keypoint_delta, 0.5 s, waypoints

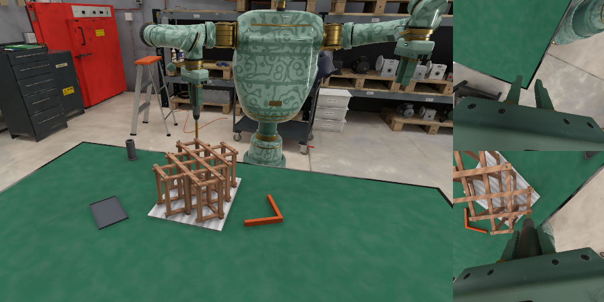R -111 297 961, 1 100 2, -66 0 75, 34. L 569 182 847, 0 100 0, 4 0 100, 26. Base. Camera 628, 1 47 88, 100 -2 0

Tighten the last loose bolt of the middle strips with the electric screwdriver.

R500502502494500507506500493 L500500500499500499500500499 B500500500
